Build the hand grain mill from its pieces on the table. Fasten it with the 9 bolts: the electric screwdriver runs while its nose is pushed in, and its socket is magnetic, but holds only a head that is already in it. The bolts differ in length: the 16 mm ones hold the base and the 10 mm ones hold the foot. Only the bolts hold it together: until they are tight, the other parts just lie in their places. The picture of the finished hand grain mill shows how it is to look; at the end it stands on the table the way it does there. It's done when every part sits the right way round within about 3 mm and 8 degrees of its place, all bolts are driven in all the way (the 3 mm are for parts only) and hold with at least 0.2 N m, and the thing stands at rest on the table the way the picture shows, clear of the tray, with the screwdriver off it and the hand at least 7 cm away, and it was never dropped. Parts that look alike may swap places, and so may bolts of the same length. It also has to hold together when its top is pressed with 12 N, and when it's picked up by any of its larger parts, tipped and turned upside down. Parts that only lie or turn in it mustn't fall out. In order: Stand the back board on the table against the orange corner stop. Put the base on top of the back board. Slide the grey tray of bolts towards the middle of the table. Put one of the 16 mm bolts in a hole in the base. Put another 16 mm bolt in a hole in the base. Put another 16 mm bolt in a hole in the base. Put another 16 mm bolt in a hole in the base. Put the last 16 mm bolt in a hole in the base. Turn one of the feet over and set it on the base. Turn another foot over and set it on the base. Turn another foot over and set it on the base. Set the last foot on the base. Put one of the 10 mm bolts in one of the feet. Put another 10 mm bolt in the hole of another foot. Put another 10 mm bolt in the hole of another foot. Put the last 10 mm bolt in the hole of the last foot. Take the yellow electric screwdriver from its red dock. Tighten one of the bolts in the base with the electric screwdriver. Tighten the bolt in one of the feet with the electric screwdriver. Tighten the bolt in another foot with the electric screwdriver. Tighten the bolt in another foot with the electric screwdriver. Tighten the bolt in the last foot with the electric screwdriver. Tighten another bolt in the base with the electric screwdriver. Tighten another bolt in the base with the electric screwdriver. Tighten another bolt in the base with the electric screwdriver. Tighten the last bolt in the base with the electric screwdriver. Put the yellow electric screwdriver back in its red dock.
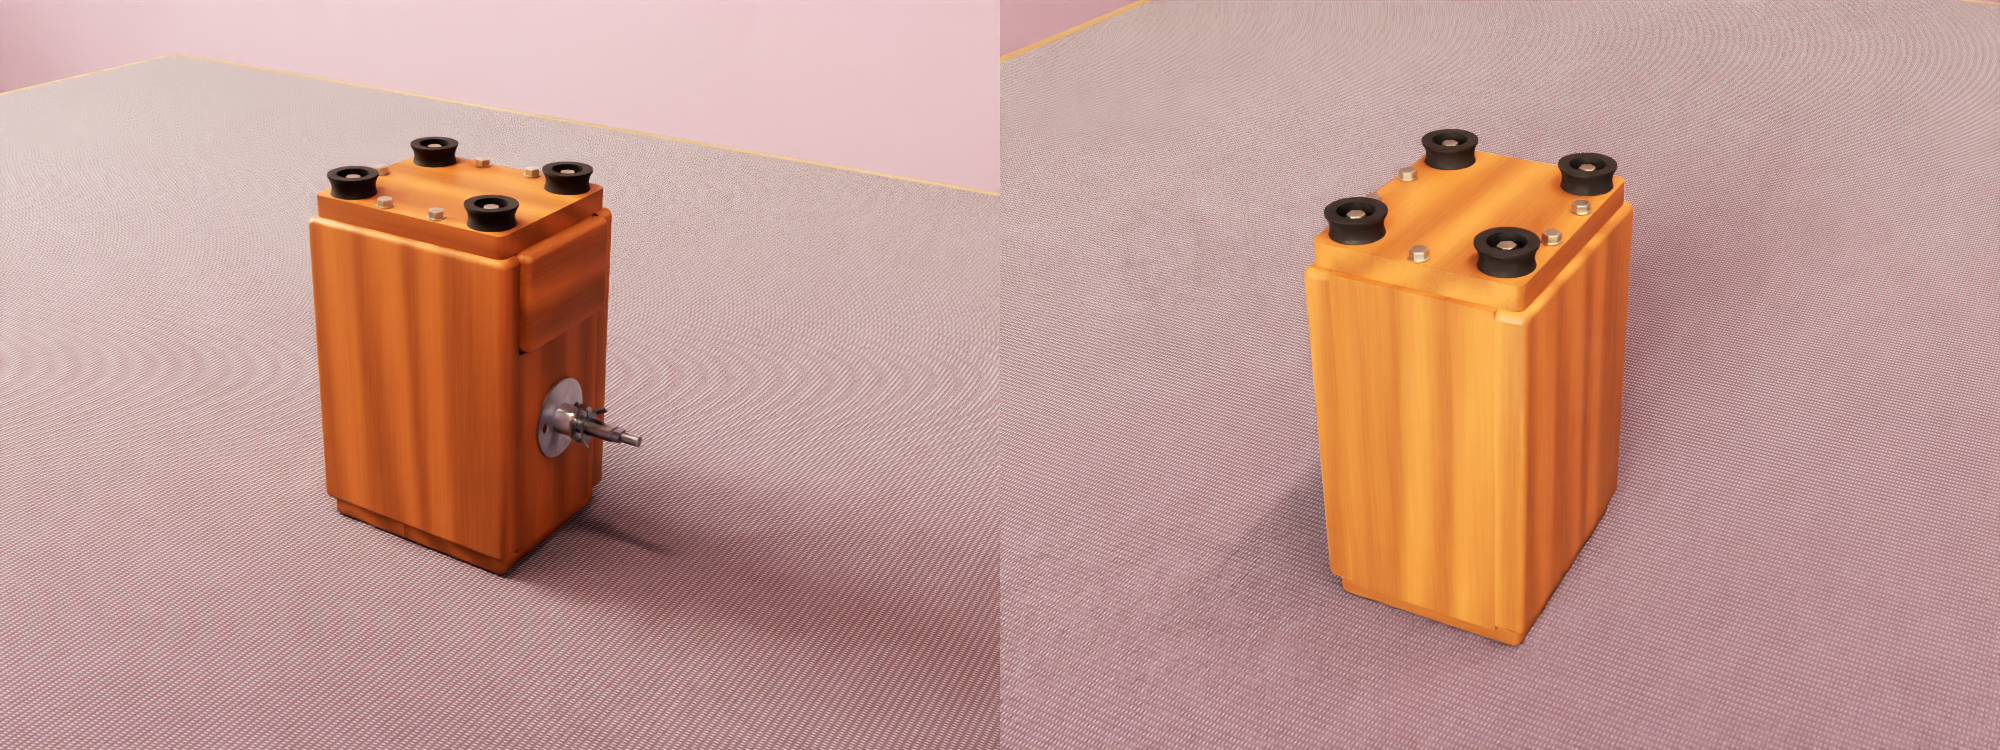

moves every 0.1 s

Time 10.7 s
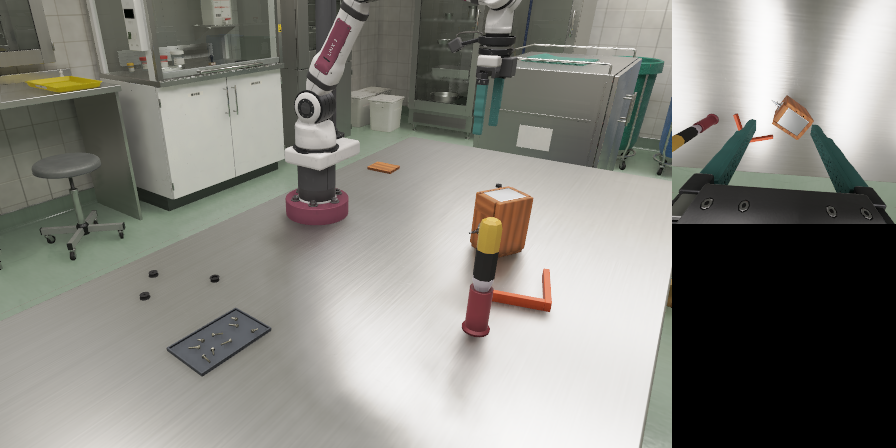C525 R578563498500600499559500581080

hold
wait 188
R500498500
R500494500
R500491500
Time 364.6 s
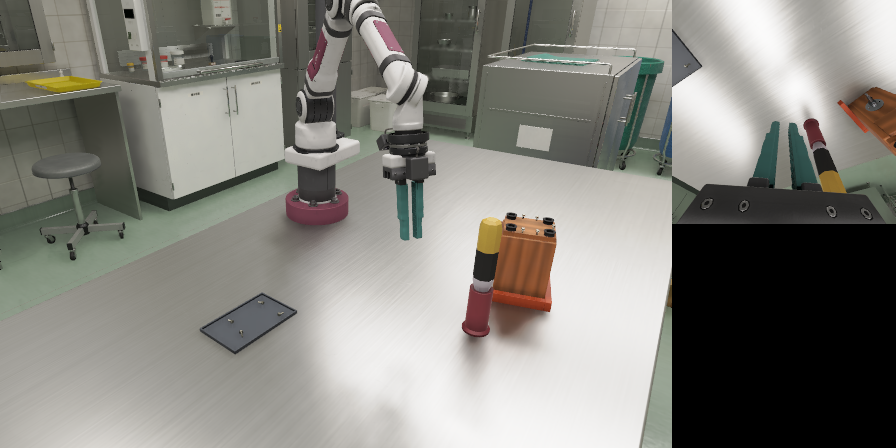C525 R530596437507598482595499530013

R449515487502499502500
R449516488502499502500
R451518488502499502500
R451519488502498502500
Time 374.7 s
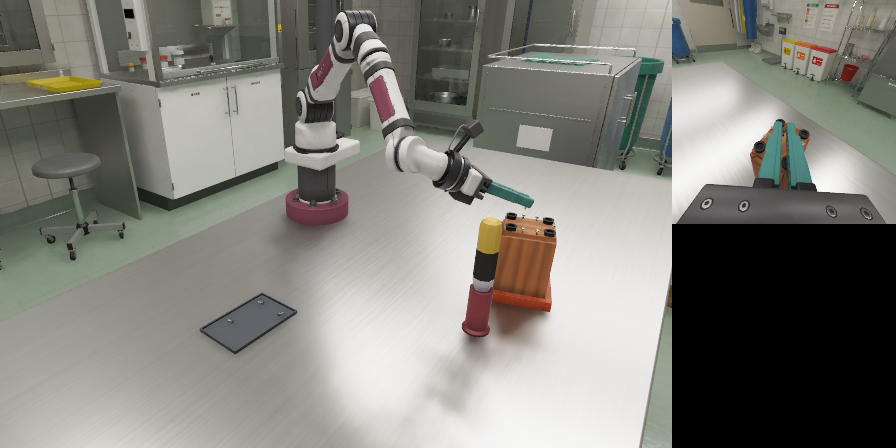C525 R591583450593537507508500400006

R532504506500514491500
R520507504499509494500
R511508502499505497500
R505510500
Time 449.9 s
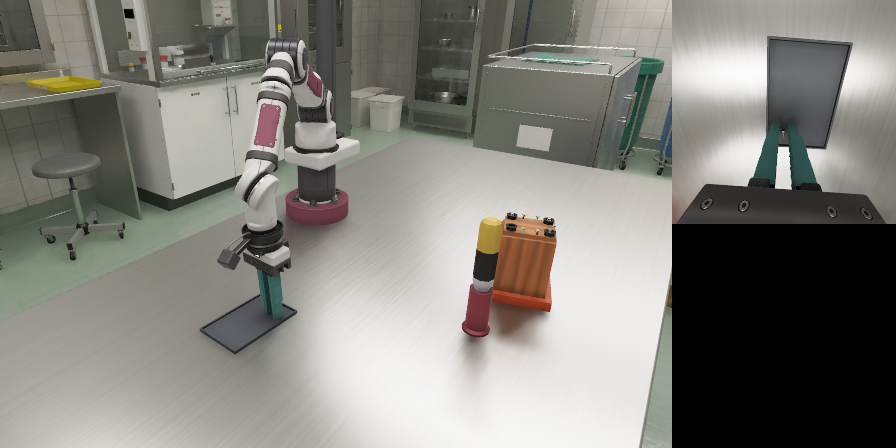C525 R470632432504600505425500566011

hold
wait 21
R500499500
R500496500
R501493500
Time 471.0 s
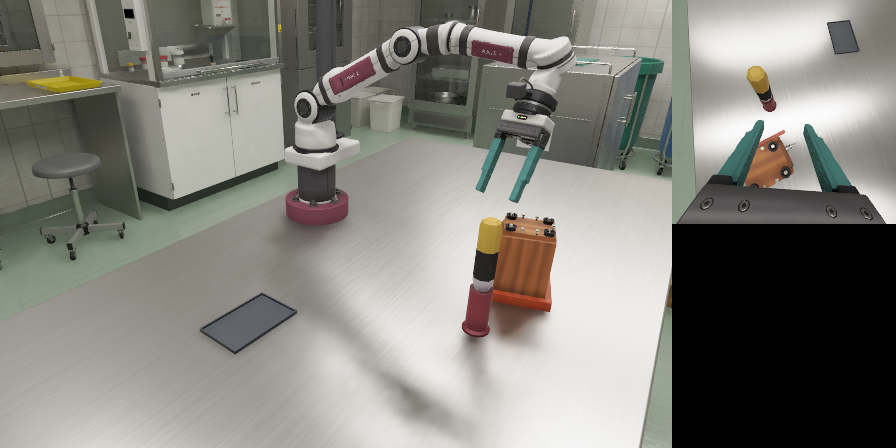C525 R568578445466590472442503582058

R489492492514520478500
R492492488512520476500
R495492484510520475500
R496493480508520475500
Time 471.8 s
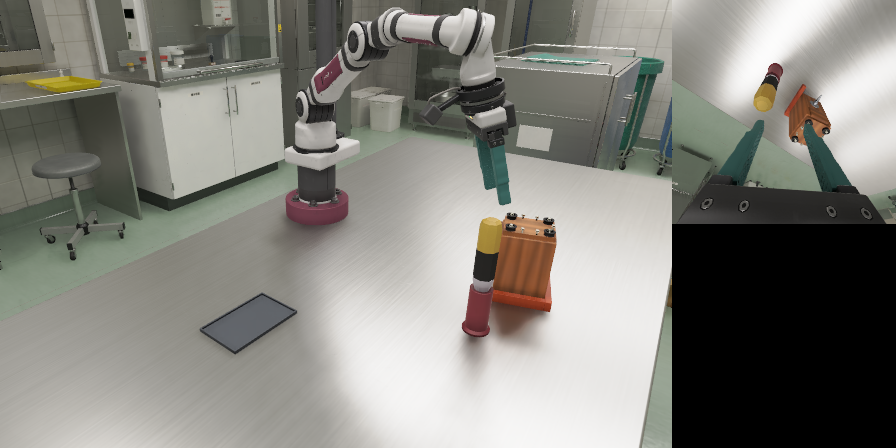C525 R565573430533594499500501600058

R501499475499515481500
R500502482499511487500
R500505489499507492500
R500507495
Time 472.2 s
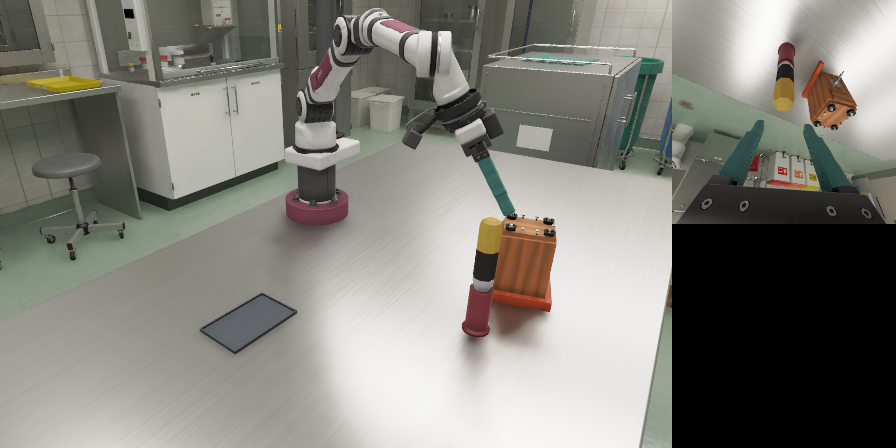C525 R566573422551585491517500599058

R500509499499501499500
R500508501
R500506501
hold
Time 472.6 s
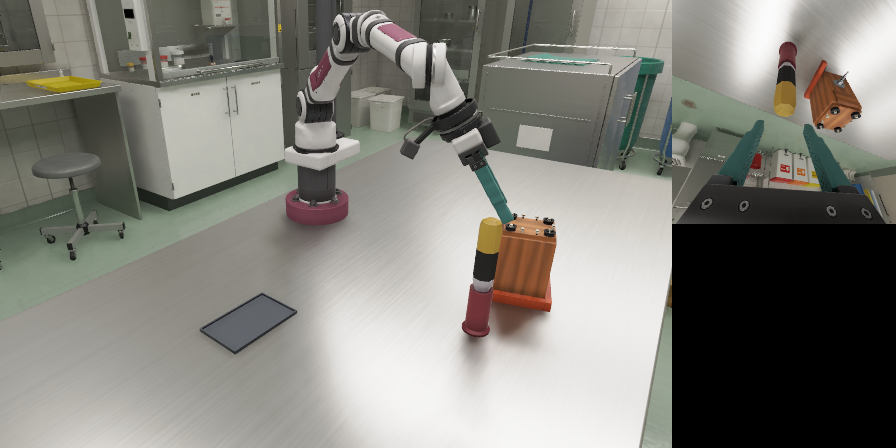C525 R566576422552585490518500598058

hold
R500501500
hold
hold
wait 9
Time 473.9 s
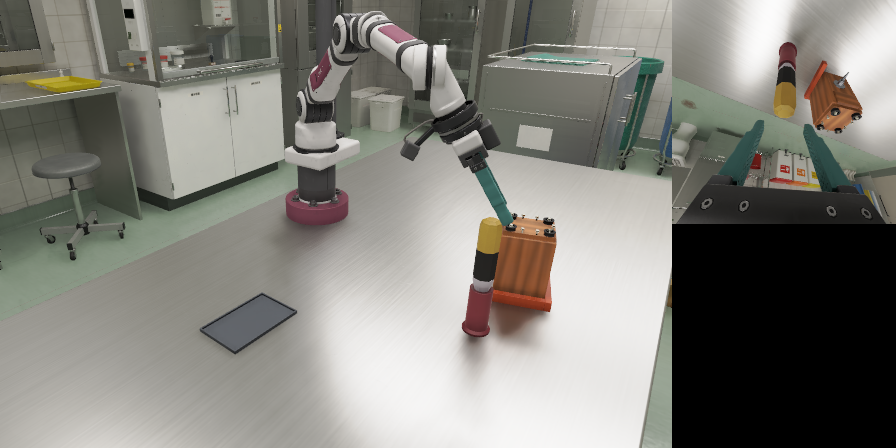C525 R566577422552585490518500598058

R500502500
R500506500
R500512499
R500519499
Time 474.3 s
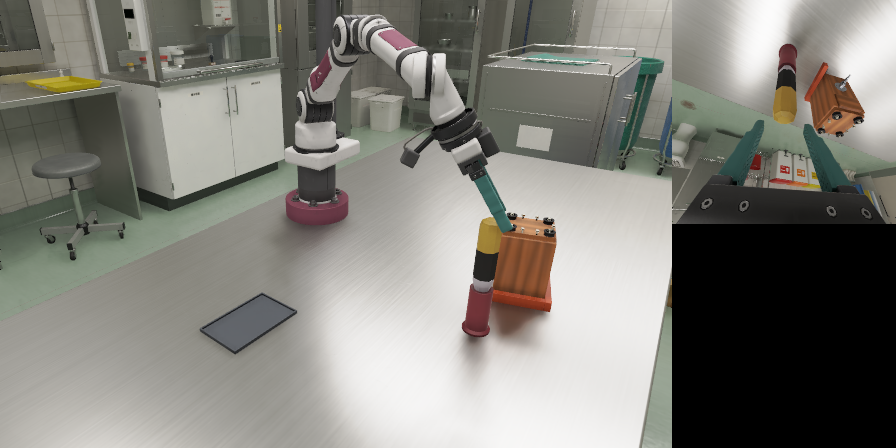C525 R566581421552585490518500598058

R500525499
R500529499
R500530500
R499529500
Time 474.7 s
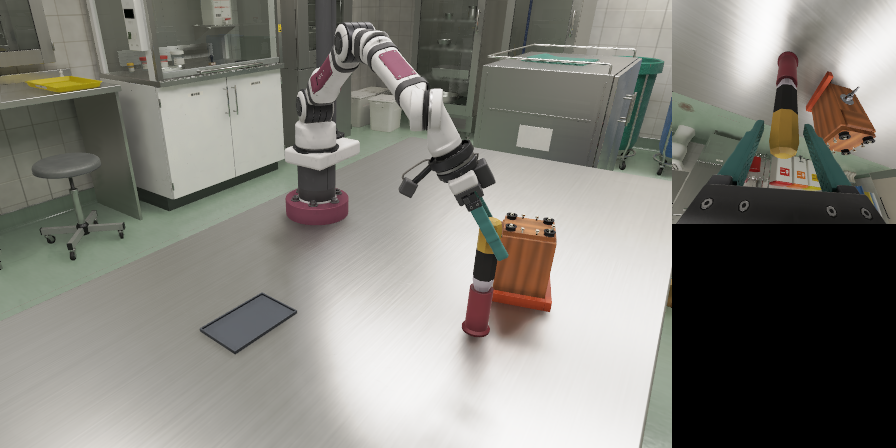C525 R566593421552585491518500598058

R499526500
R500519500
R500511500
hold
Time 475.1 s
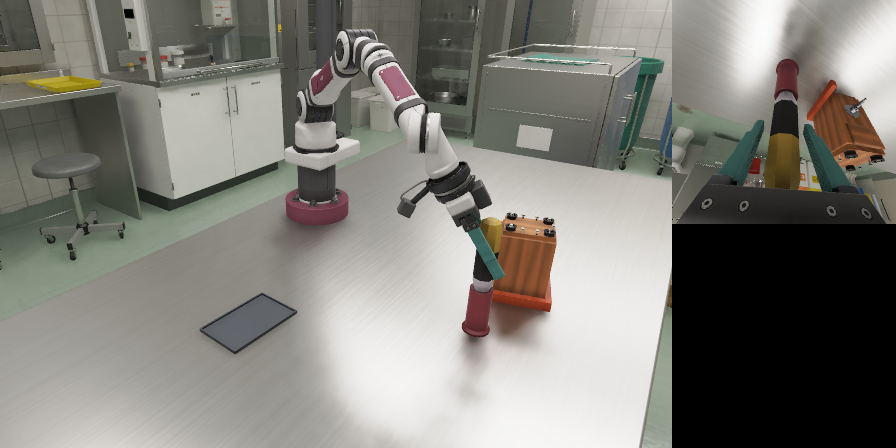C525 R566600421552585490518500598058

R500501500
R500500500500500500460
R500500500500500500460
R500500500500500500460
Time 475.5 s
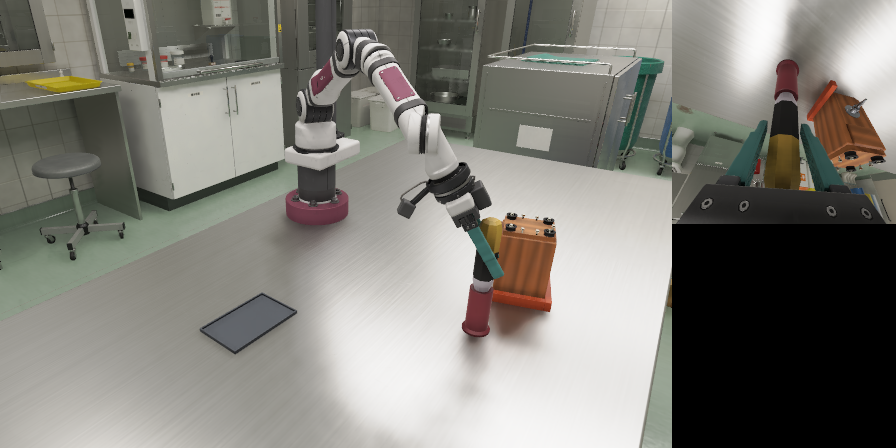C525 R566601421552585490518500598041

R500500500500500500460
R500500500500500500467
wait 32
R500499500
R500495500
R499488501
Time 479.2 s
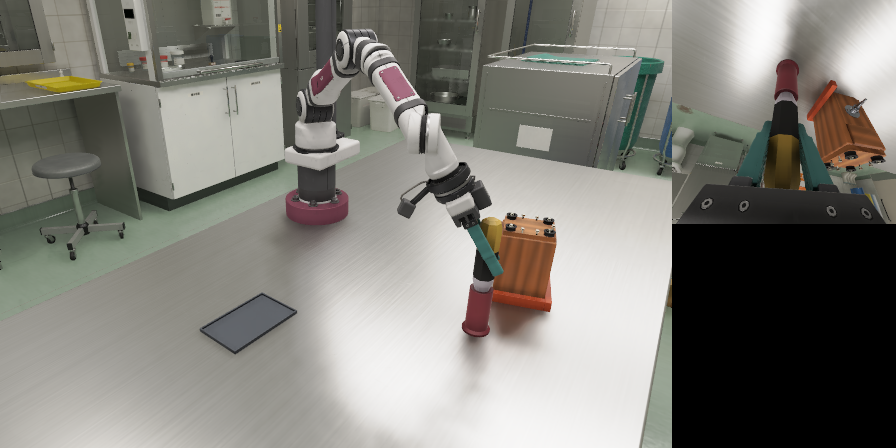C525 R566600421552585490518500598033

R499480501
R500473500
R500467499
R500466500
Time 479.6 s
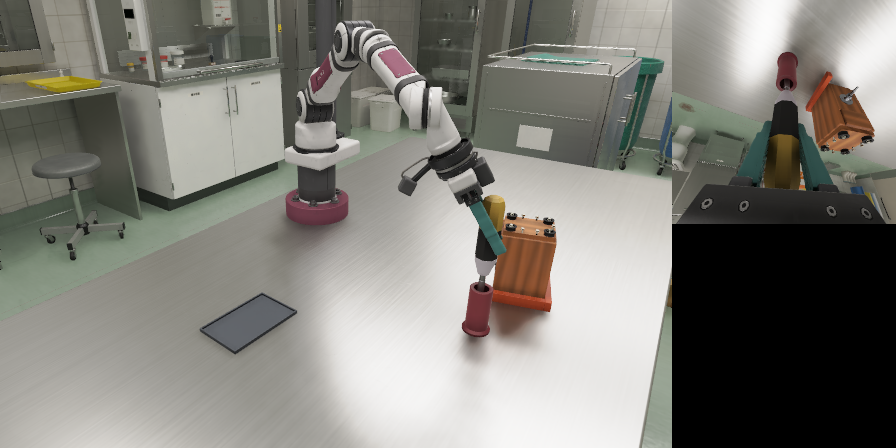C525 R566589421552585490518500598033

R501466500
R502468500
R504472502
R506477505500501500500
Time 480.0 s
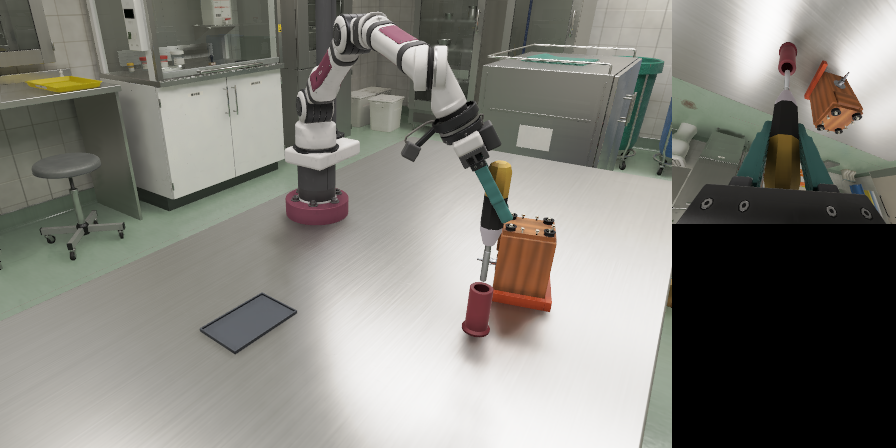C525 R566576422552585490518500598033

R511481511500503500500
R517482516500504500500
R522480519500505500500
R525478523500505500500
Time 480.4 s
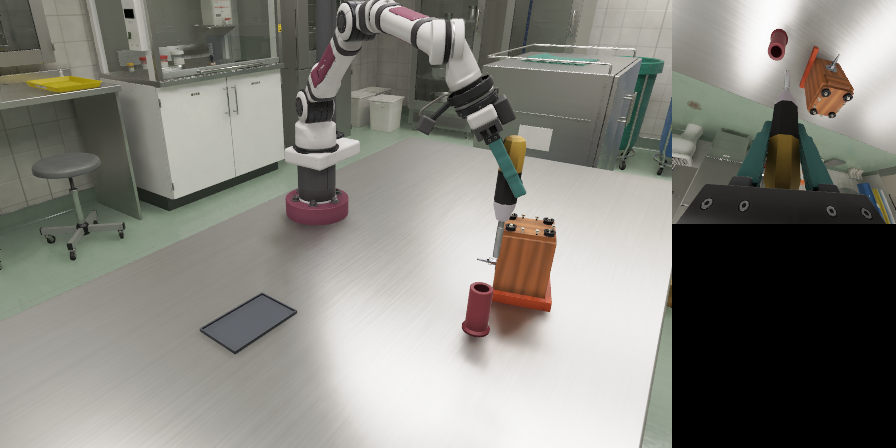C525 R573568428551585487524501597033

R527478525500505500500
R526479525500505500500
R523480523501505500500
R519483519501505500500
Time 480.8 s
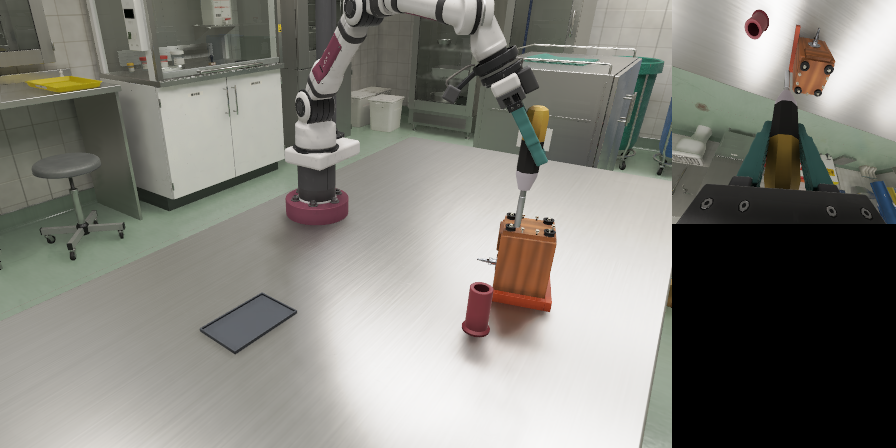C525 R585559438550585483532501595033

R514489513
R508495508500501500500
R504499504
R501502501
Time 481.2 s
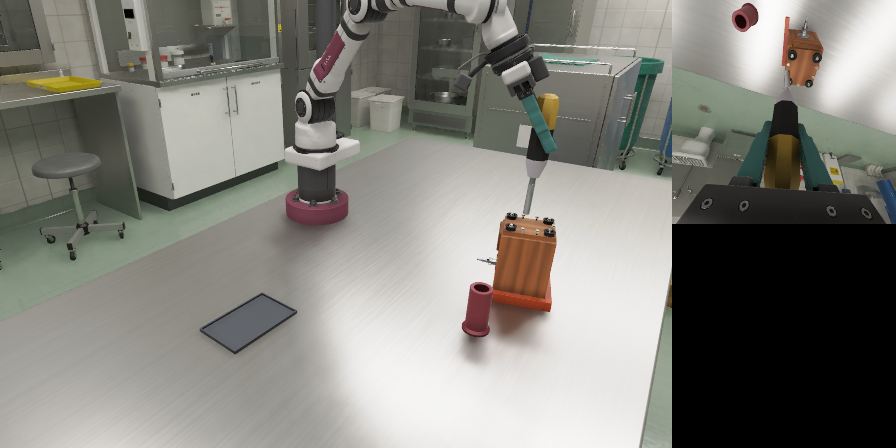C525 R589556442549585482535500594033

R499503500
R499502500
hold
hold
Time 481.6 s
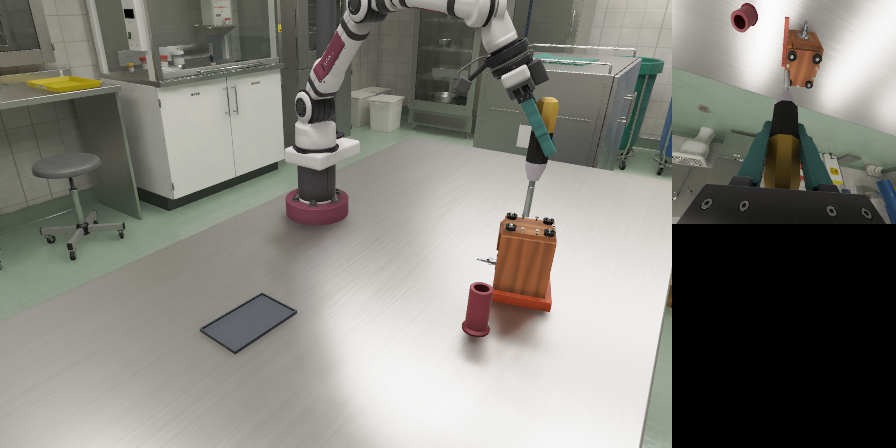C525 R589558443549585482535500594033

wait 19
R499501500
R499504501
R499506501
R500507501500501500500
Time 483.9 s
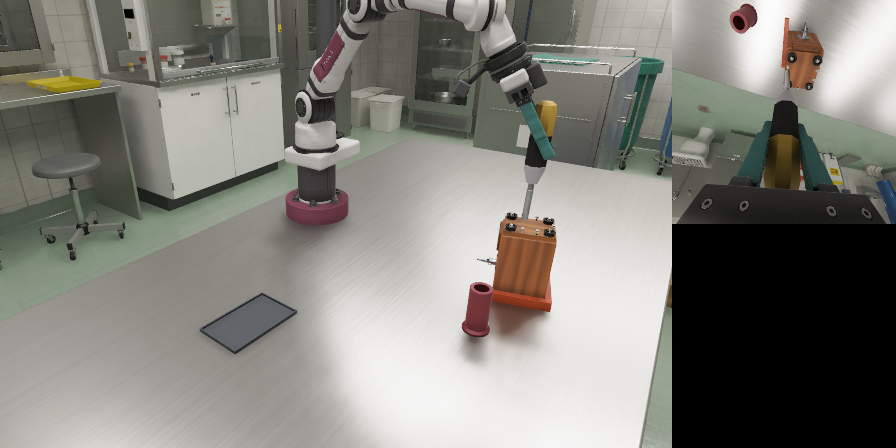C525 R589559443549585482535500594033

R499507501
R499507500
R500506500
R500505500
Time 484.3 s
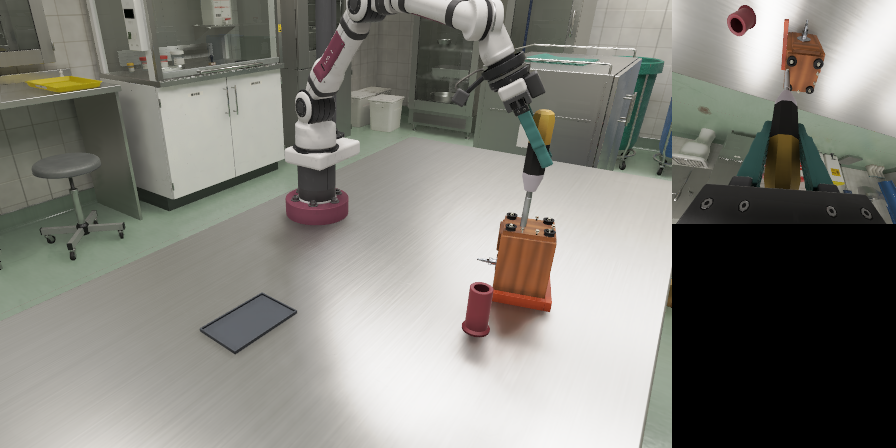C525 R589563443549585481535500594033

R500503501
R499502500
R500504500
R500506500
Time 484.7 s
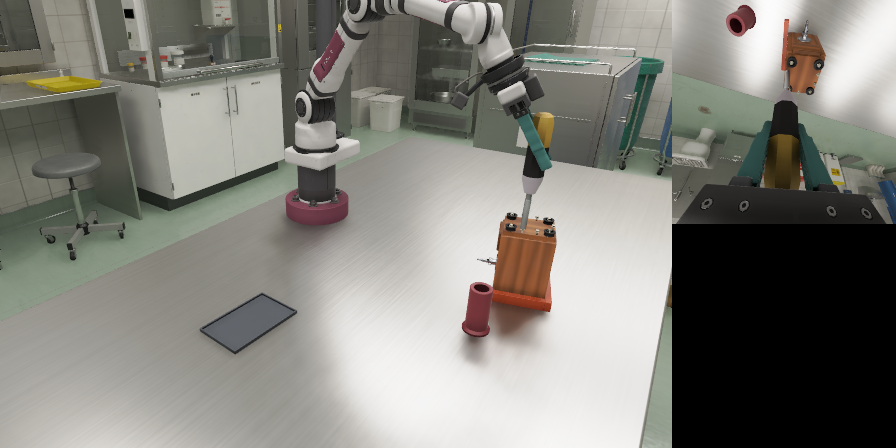C525 R589564443549585481535501594033

hold
R500503500
hold
R500501500
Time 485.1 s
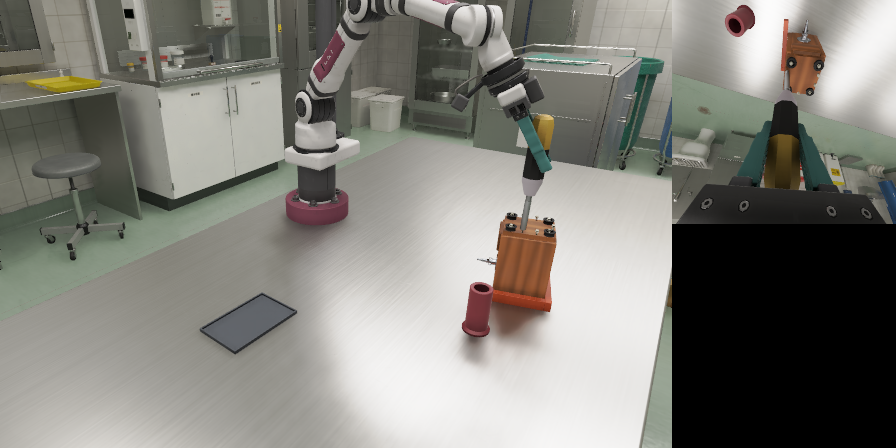C525 R589565443549585481535500594033

R499499500
R499499500
hold
hold
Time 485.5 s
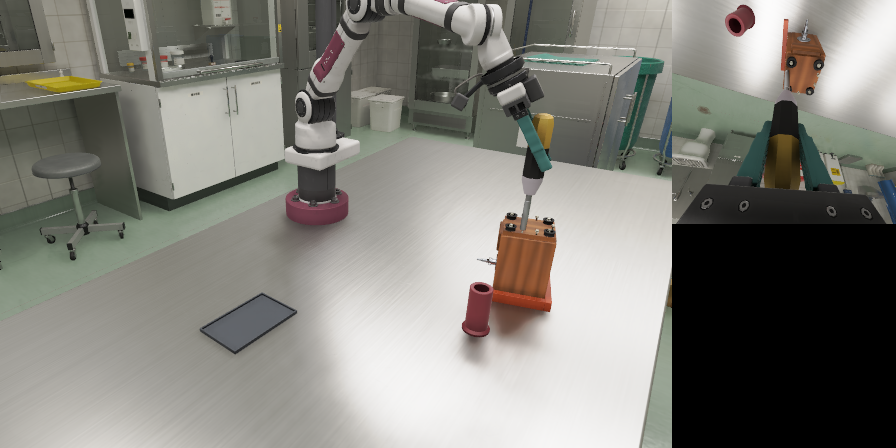C525 R589564443549585481535500594033

hold
hold
hold
hold
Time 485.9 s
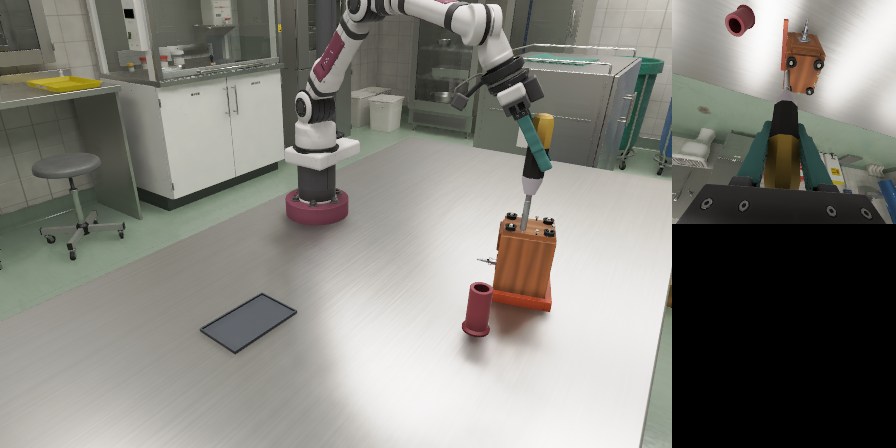C525 R589564443549585481535500594033

hold
hold
hold
hold
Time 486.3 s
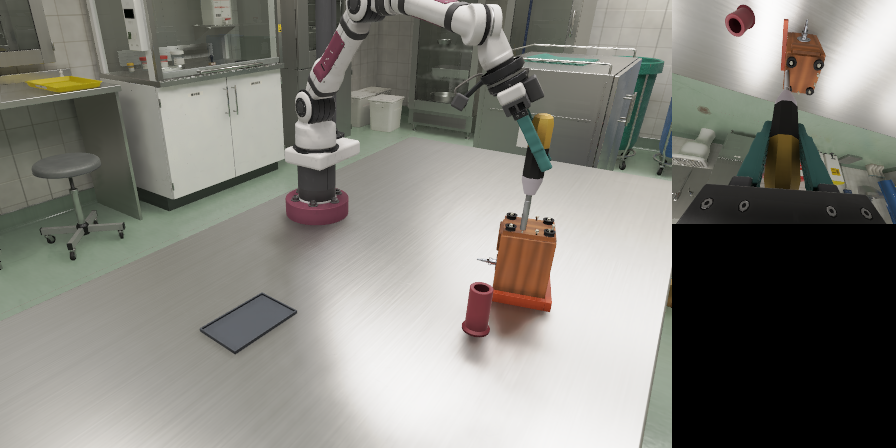C525 R589564443549585481535500594033

hold
hold
hold
hold
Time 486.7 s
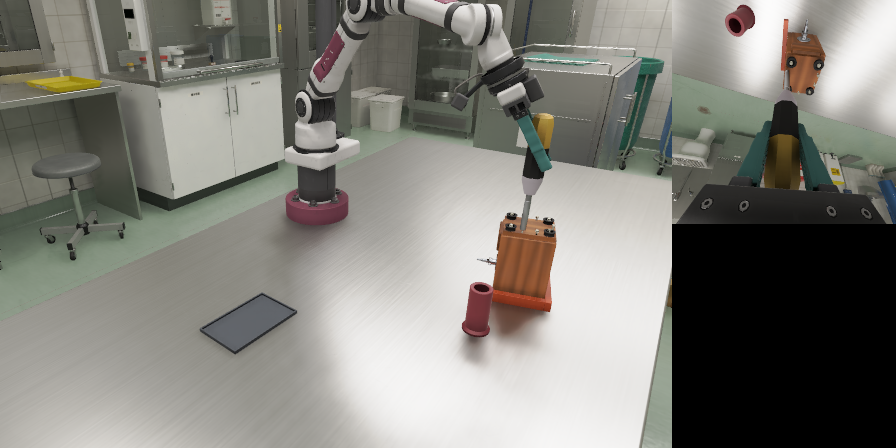C525 R589564443549585481535500594033

hold
hold
hold
hold
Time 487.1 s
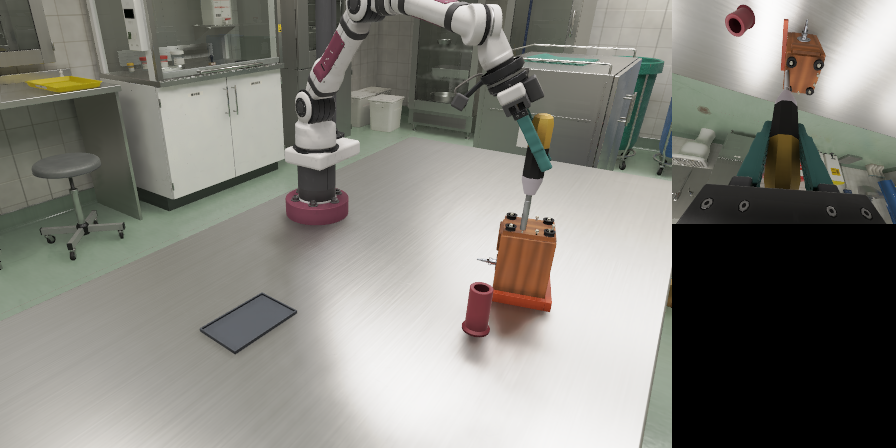C525 R589564443549585481535500594033

hold
hold
hold
R500501500
R500503500
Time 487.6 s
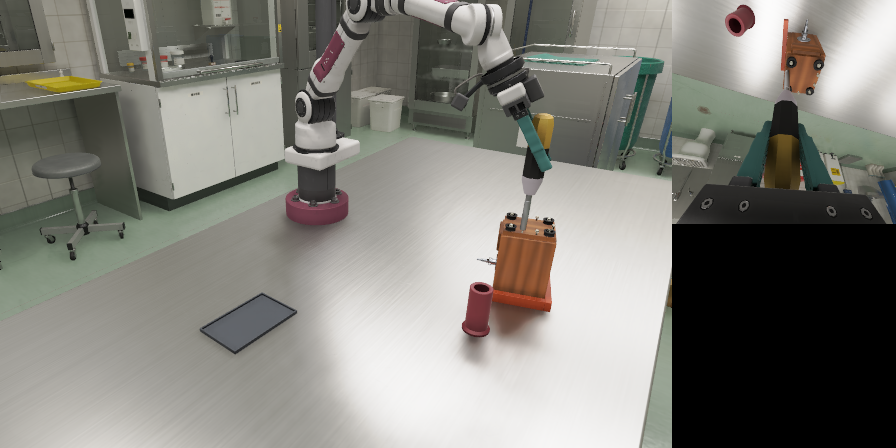C525 R589564443549585481535500594033

R500505500
R501507499
R501508499
R501509500
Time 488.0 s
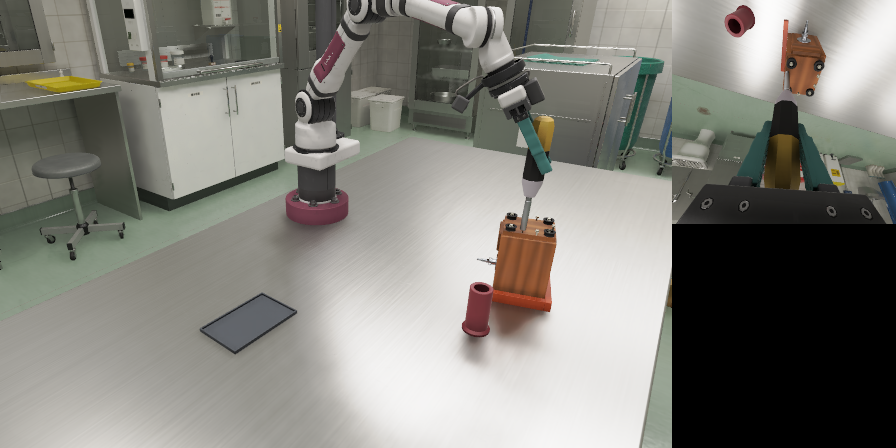C525 R589565443549585481535500594033

hold
R501509499
R501509499
hold
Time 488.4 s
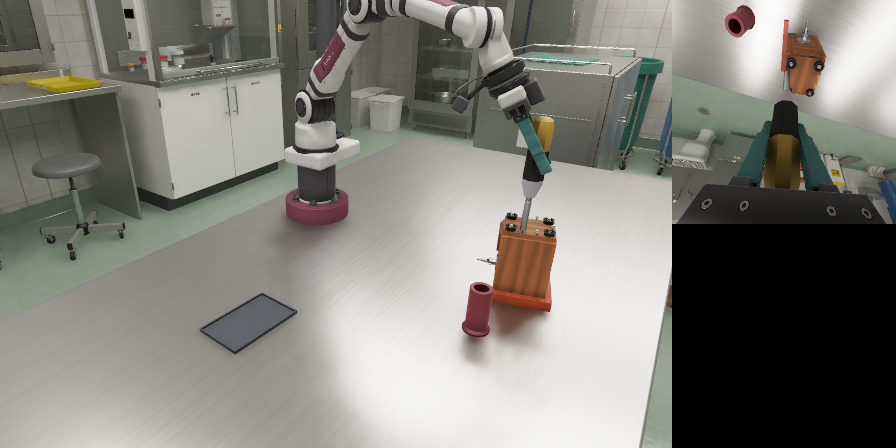C525 R589565443549585481535500594033

R501509500
hold
R501509500
hold
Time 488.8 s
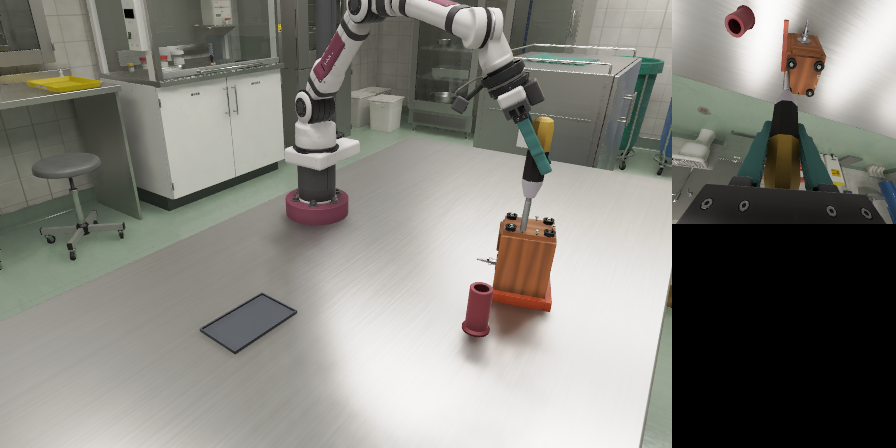C525 R589566443549585481535500594033

R501509500
hold
R501509500
hold
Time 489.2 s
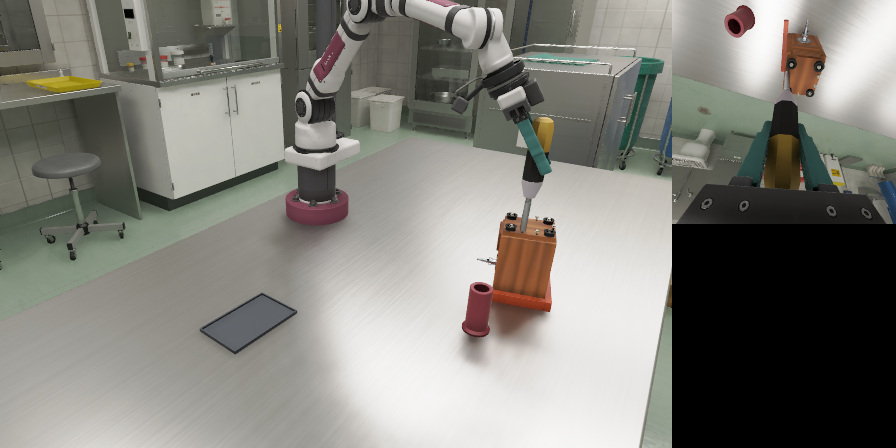C525 R589566443549585481535500594033

R501509500
hold
R502509500
hold
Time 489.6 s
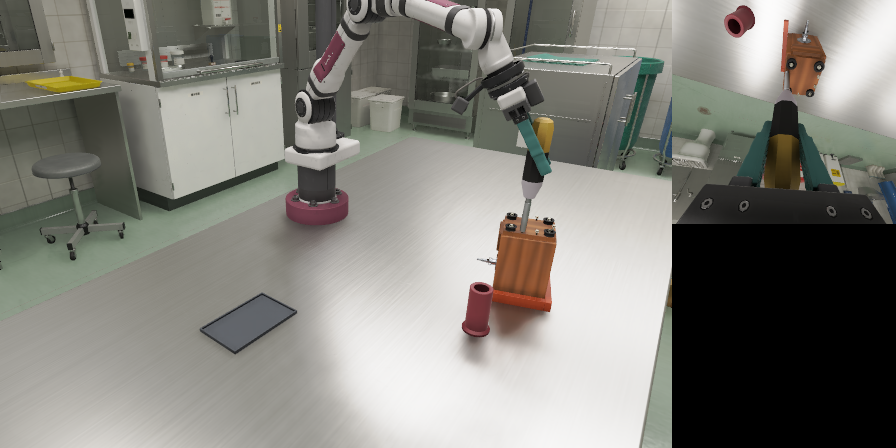C525 R589566443549585481535500594033

R501509500
hold
R501509500
hold
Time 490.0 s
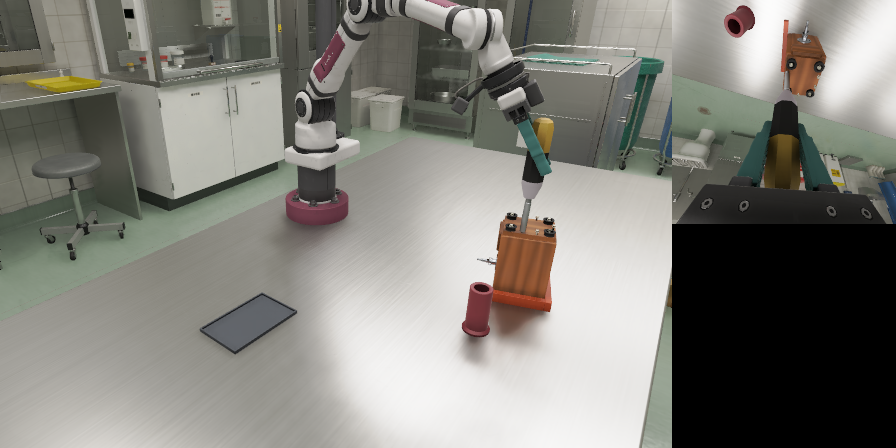C525 R589566443549585481535501594033

hold
hold
hold
R502509499
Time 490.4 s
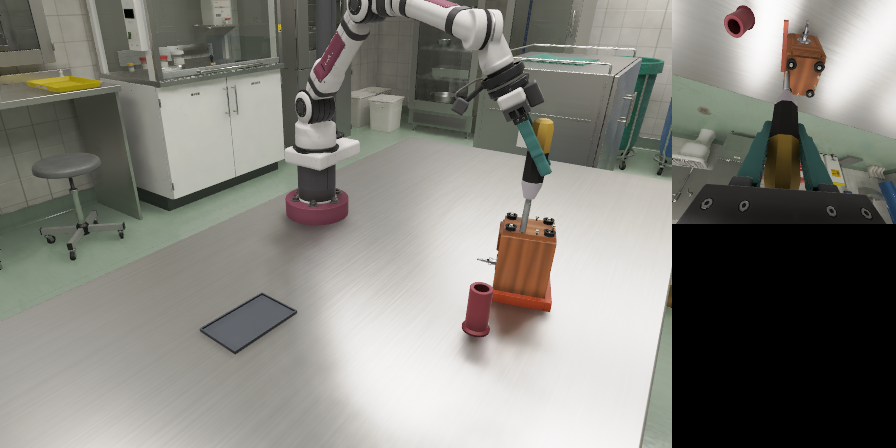C525 R589566443549585481535501594033

hold
R502509500
hold
R501509500
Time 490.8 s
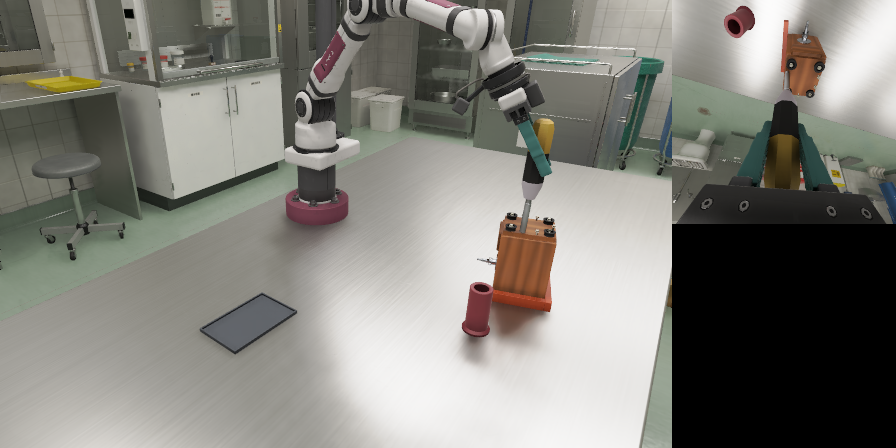C525 R589566443548585481535501594033

hold
R501509500
R501509500
hold
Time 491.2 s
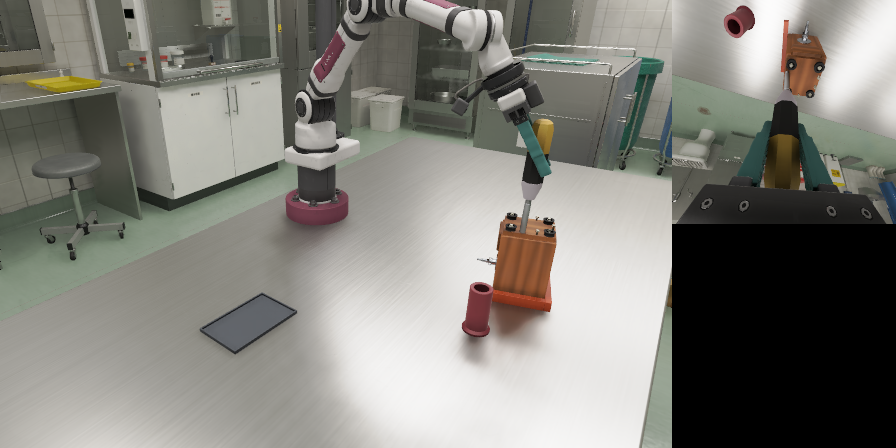C525 R589566443549585481535501594033

R501509500
hold
hold
hold
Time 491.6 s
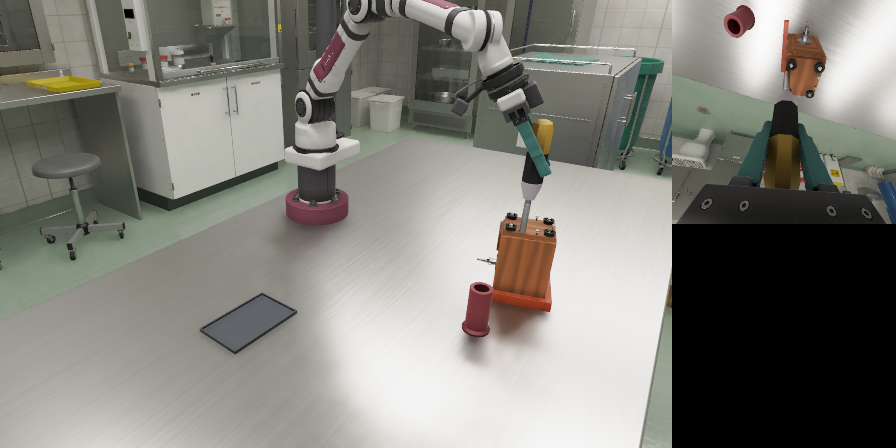C525 R589567443549585481534501594033

hold
R501509500500500500500
hold
hold
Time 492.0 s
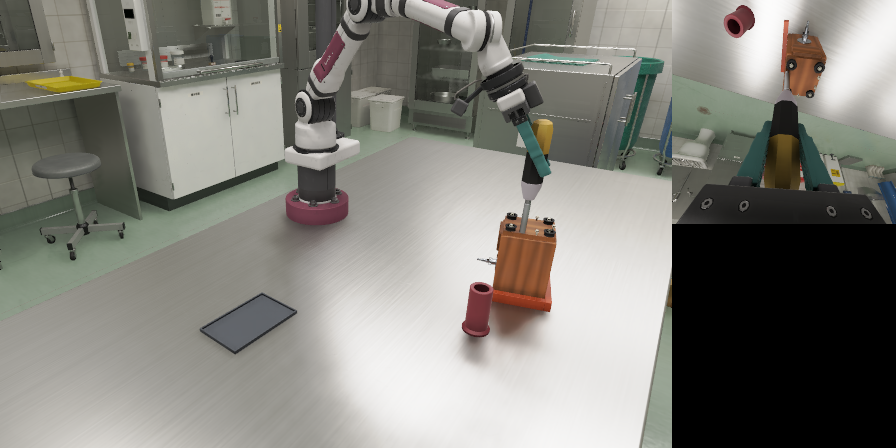C525 R589567443549585481535501594033

hold
hold
hold
hold
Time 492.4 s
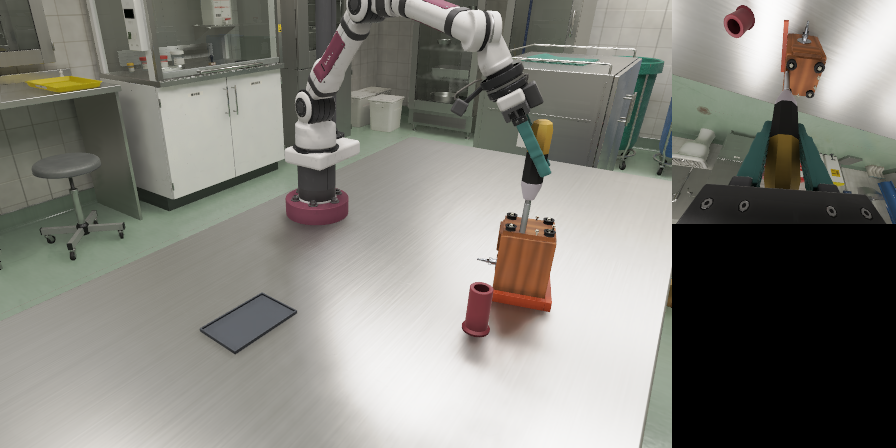C525 R589567443549585481535501594033

hold
hold
hold
hold
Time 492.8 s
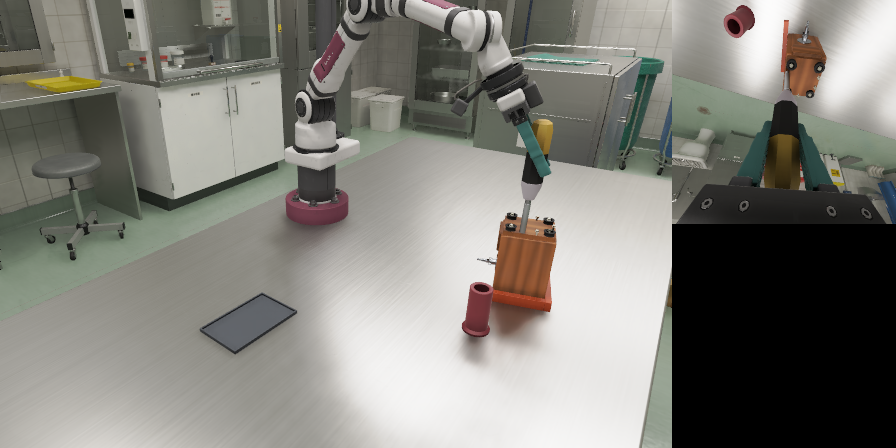C525 R589567443549585481535501594033

hold
hold
hold
hold
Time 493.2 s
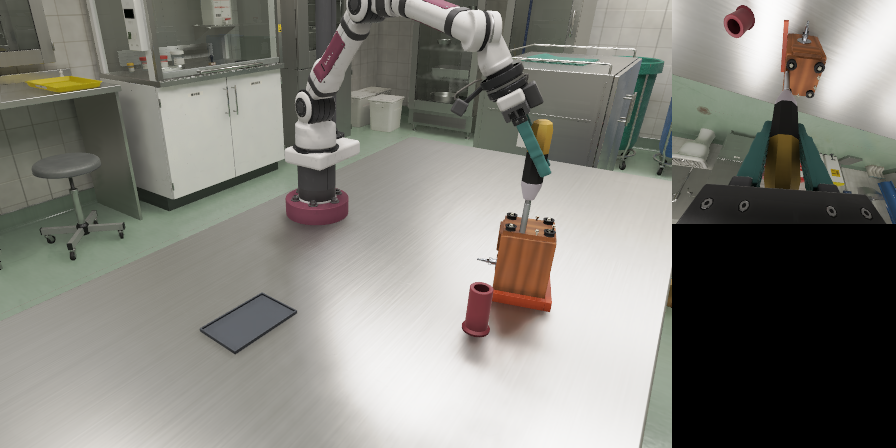C525 R589567443549585481535501594033

hold
hold
hold
hold
